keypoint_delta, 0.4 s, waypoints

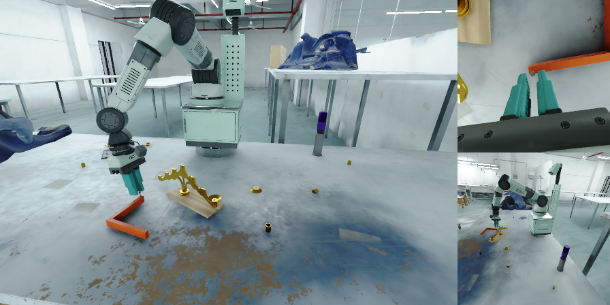R -290 358 602, 17 98 -6, -38 0 -93, 15. Camera 401, 0 36 93, 100 0 0

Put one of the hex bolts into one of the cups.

R518494494467504512467504512
